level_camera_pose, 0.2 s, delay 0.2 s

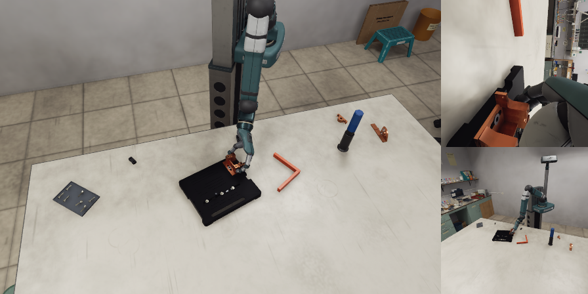R 58 999 761, -60 71 -36, 53 1 -85, 66, tips 16 6 125, 24 87 125, 7 87 125. Base. Camera 1047, 0 76 65, 100 0 0
R515750440440571464553501415066t500500500i500500500m500500500 B500500500

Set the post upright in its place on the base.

R515750440440571464553501415065t500498500i500502500m500502500
